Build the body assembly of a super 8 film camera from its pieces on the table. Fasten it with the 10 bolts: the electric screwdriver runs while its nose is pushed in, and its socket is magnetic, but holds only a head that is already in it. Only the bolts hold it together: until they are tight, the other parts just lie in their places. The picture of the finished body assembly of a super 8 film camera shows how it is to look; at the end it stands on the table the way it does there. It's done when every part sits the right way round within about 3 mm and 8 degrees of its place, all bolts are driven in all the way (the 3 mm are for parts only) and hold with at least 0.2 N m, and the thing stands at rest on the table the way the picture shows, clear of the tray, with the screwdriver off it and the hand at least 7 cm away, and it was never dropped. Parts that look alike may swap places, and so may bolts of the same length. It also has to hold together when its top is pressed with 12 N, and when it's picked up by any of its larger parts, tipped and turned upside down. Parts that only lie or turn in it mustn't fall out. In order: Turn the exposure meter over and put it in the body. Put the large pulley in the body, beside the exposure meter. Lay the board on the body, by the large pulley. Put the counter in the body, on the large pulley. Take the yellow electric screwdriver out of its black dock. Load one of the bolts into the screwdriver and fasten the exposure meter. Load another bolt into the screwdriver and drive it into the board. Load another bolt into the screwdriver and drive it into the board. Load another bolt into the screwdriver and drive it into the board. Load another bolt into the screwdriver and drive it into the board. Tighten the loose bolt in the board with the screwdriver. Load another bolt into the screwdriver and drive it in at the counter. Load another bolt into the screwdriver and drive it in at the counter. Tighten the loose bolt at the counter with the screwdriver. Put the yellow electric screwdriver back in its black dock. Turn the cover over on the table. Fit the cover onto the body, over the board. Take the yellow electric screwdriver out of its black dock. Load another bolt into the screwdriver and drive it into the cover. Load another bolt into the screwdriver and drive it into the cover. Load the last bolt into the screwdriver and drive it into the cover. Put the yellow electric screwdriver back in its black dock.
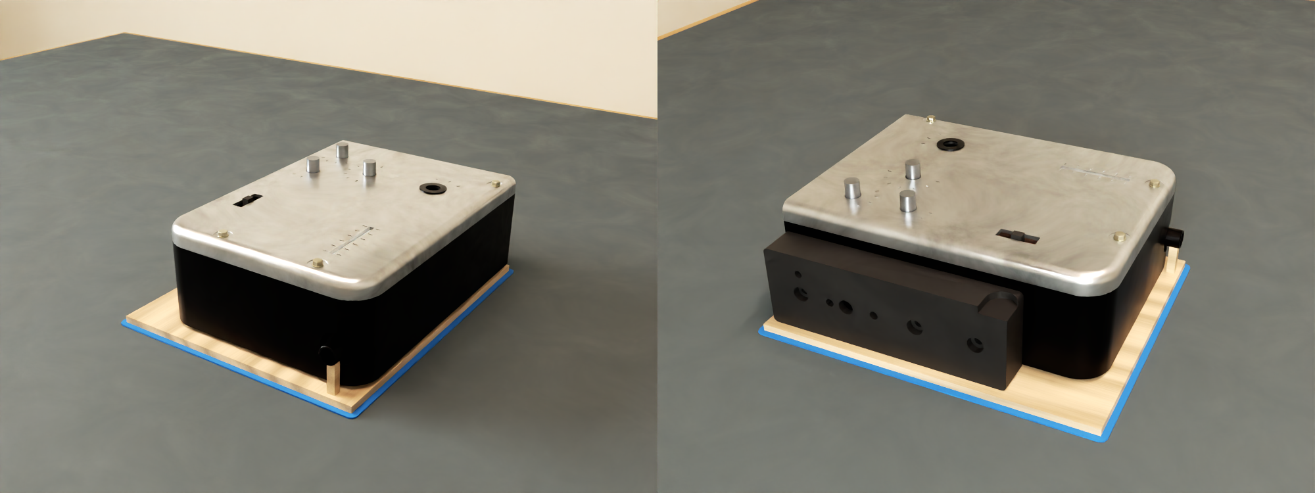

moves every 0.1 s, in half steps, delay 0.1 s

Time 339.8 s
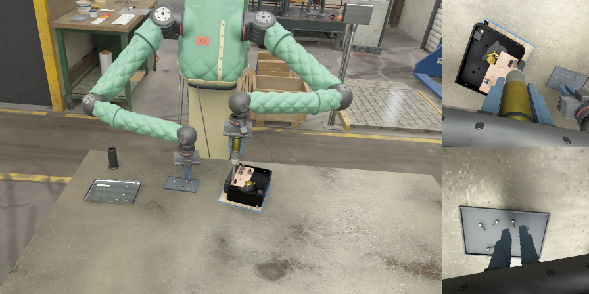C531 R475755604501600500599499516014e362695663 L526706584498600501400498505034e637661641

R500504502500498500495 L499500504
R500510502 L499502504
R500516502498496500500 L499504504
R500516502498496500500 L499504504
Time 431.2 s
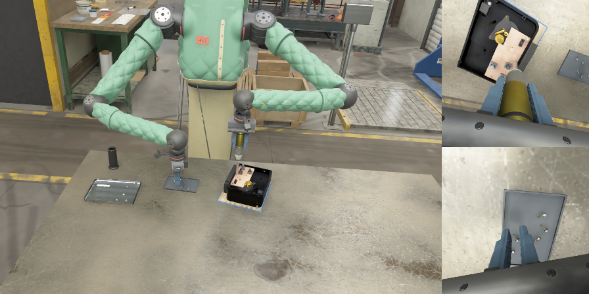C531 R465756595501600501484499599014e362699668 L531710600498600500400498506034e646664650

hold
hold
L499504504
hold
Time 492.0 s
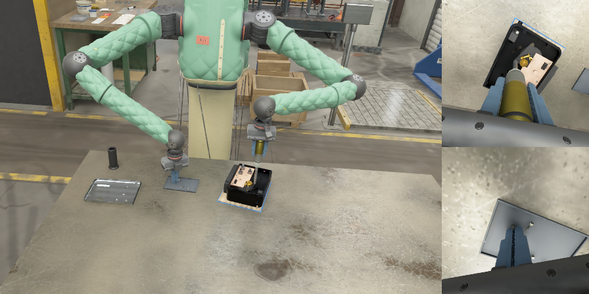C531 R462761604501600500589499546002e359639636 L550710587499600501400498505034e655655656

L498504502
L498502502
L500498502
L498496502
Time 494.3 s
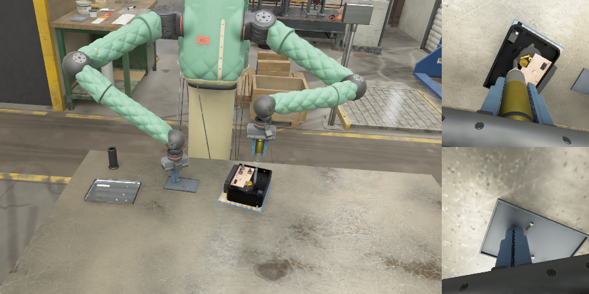C531 R462761604501600500589499546002e359639636 L550710587498600500400498505034e655655657

hold
L498496500
hold
hold
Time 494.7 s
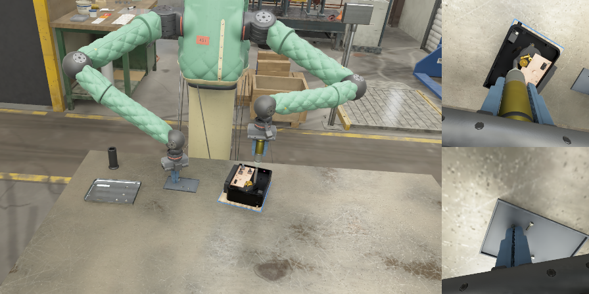C531 R462761604501600500589499546002e359639636 L550710587498600501400498505034e655655657

L496496501
hold
L497496504
hold
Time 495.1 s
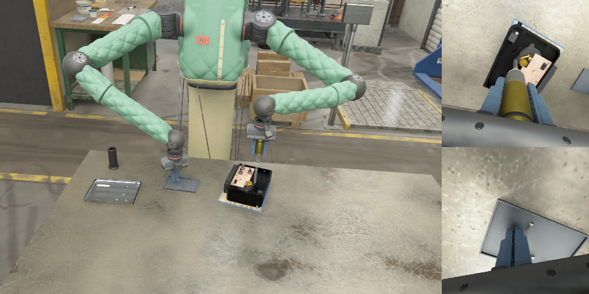C531 R462761604501600500589499546002e359639636 L550710587499600501400498505034e655655656

hold
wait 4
L498500502
L498502502
L497504504
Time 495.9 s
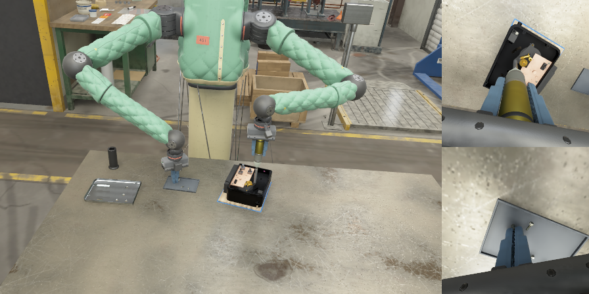C531 R462761604501600500589499546002e359639636 L550710587498600501400498505034e655655656

hold
L498504502
hold
L498504502
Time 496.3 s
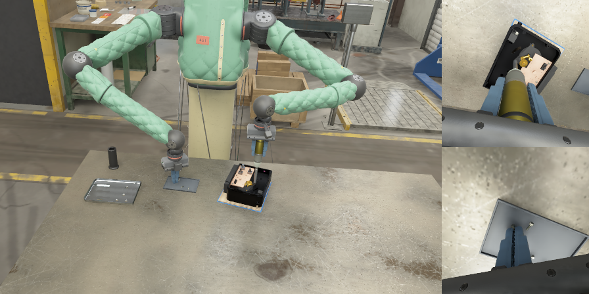C531 R462761604501600500589499546002e359639636 L550710587498600501400498505034e655655656

hold
hold
L498504502
hold
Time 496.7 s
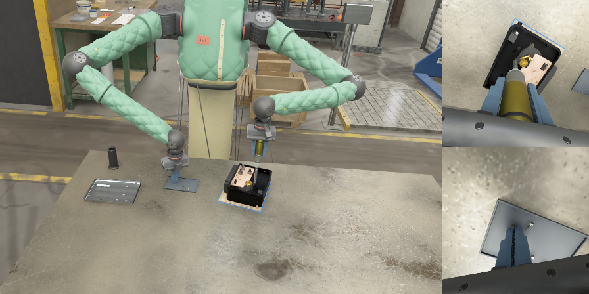C531 R462761604501600500589499546002e359639636 L550710587498600501400498505034e655655656

L497504504
hold
hold
L498504502
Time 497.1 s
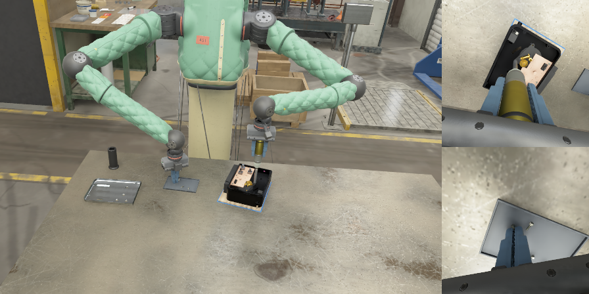C531 R462761604501600500589499546002e359639636 L550711587499600501400498505034e655655656

hold
hold
hold
hold
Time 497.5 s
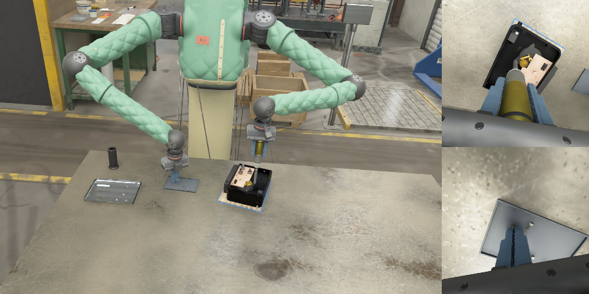C531 R462761604501600500589499546002e359639636 L550711587498600501400498505034e655656656

L497500504
L497498504
L497496504
L498494502
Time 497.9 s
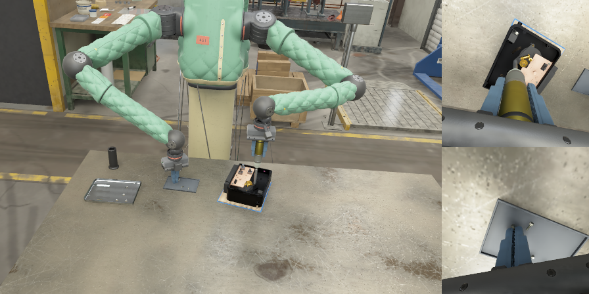C531 R462761604501600500589499546002e359639636 L550711587499600501400499505034e655655656

hold
hold
hold
hold
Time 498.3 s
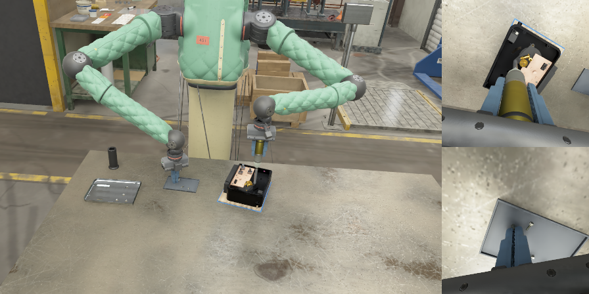C531 R462761604501600500589499546002e359639636 L550710587498600501400498505034e655655656

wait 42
R500492502500502498500 L497494504
R500486502501504496500 L497490504
R504478503501512492500 L495484503
R508472501503522484500 L495478503
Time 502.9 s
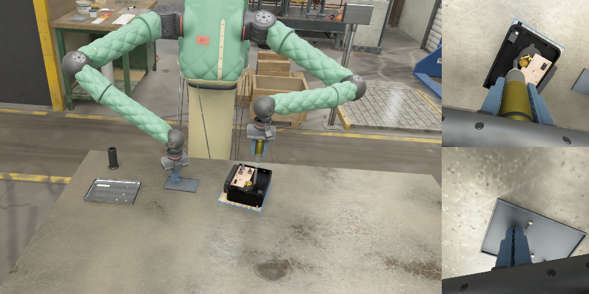C531 R462760604502600500590498544002e358639637 L550710587498600501400498505034e655655656

R514468500504536474500 L493472503
R518468501506548466500 L491470505
R522474502510552463500 L481470507
R527478498513556458500 L468472507
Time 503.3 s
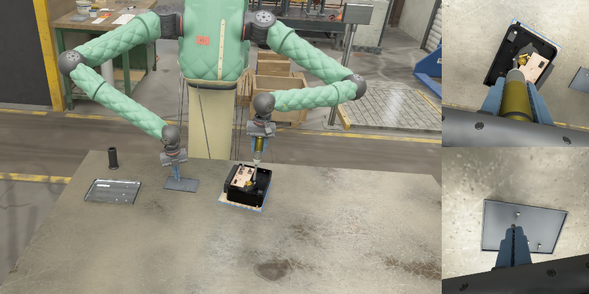C531 R465754603518598501596482521002e350641643 L549706587498600501400498505034e655654656

R527482496517556458500e466540543 L454480509
R527482496521556457500 L443486513
R529480497526554456500 L437488514
R528482501530552456500 L435488511
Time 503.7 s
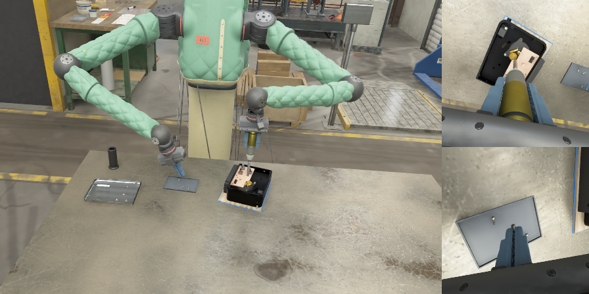C531 R471750602547588499586454478002e342648653 L540702589498600501400498505034e649655650

R526480500534548457500 L433488513
R524480500538544458500 L437490516e452510462
R525482498542542456500 L436492518
R525484498544540455500 L434492517
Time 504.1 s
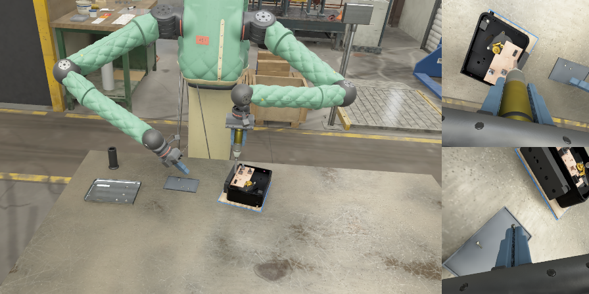C531 R476746601571571498555443439002e337657662 L526701591498600501400498505034e640658643

R524486500546536455500 L434492517
R522484500550532456500 L436492518
R524484500552526456500 L438492518
R525482498552522458500 L440492518
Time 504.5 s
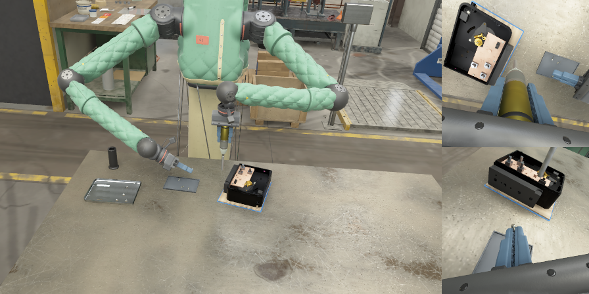C531 R481743600589546497518459411002e337673673 L512700595498600501400498505034e630660636

R527484498549518460500 L442492517e446506469
R527484498542514465500 L449492516
R531486499531510473500e533552510 L457492513
R531488499521506483500 L468494511
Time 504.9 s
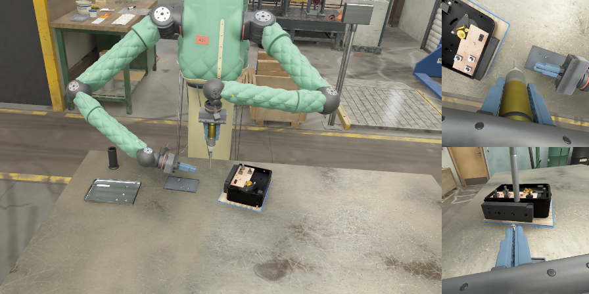C531 R485740599598520496498491400002e341689682 L500699598499600501400498505034e619662630

R526492500510502491500 L481494507
R520494501 L487494504
R510496502500500500500 L495496503
hold
